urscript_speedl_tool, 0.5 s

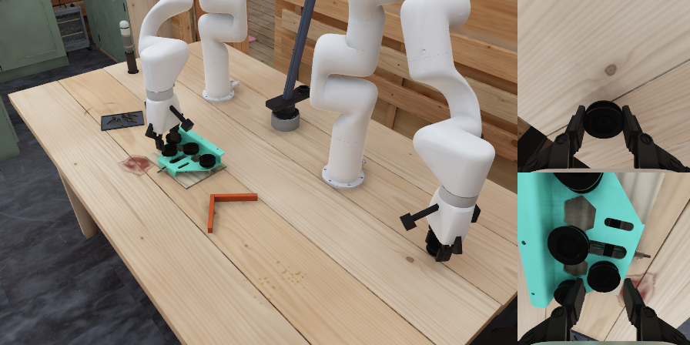R -279 730 1093, 0 100 0, -56 -1 -83, 54. L 419 750 684, 0 100 0, -9 0 100, 49. Camera 810, 0 62 79, 100 0 0

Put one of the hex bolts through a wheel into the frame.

speedl(in_tool([-0.187, -0.031, -0.057, -0.08, 0.02, 0.99]), a=5) # right
rq_move(208) # right
speedl(in_tool([0.177, 0.121, -0.054, -0.01, 0.00, -0.25]), a=5) # left
rq_move(168) # left
